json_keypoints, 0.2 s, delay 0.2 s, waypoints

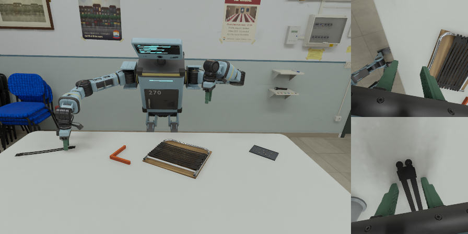R 567 -549 17, 3 -11 -99, 95 30 0, 44. L 440 302 275, 0 0 -100, 89 -45 0, 44. Base. Camera 1630 64 654, -92 3 -38, 2 100 2
{"right": {"points": [564.0, -536.3, 136.7, 537.0, -558.9, 17.5, 598.0, -539.5, 17.3]}, "left": {"points": [440.4, 302.1, 394.9, 468.7, 287.3, 274.9, 412.1, 316.2, 274.8]}, "base": [0.0, 0.0, 0.000]}

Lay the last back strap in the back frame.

{"right": {"points": [564.3, -536.4, 134.5, 539.8, -559.0, 15.3, 596.9, -540.6, 15.2]}, "left": {"points": [440.4, 301.7, 394.6, 468.6, 287.0, 274.6, 412.0, 315.9, 274.6]}, "base": [0.6, 0.0, 0.000]}
